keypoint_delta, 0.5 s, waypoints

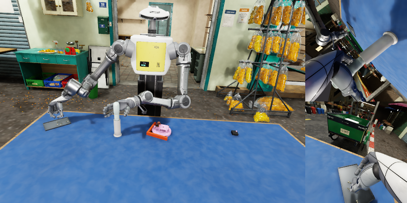R -584 578 917, 1 95 -31, -100 4 6, 0, tips 18 38 122, 19 63 124, 7 47 80, -11 43 71. L -181 471 796, -28 6 -96, 95 -13 -29, 104, tips 9 10 133, 25 -111 135, 6 -112 136, -12 -113 132. Base. Camera 628, 2 43 90, 100 -5 0

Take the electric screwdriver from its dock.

R500500500495500501504500500t500500500i500500500m500500500r500500501 L489503471500501500501501500t500499500i500498500m500500500r500501500
